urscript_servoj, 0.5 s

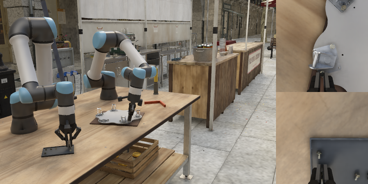R joints -28 9 133 144 90 19, 490 -496 36, 2 -3 -100, -73 -69 0, 3. L joints 28 38 83 115 79 -118, 566 -58 52, -19 -12 -97, -56 83 0, 5. Camera 1423 -1412 576, -49 84 -23, 86 50 -2
servoj([-0.4816, 0.1602, 2.3211, 2.5147, 1.5792, 0.3313]) # right
rq_move(247) # right
servoj([0.4927, 0.6640, 1.4460, 2.0014, 1.3711, -2.0590]) # left
rq_move(239) # left

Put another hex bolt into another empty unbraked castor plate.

servoj([-0.4817, 0.1271, 2.3074, 2.4671, 1.5791, 0.3312]) # right
rq_move(255) # right
rq_move(255) # left
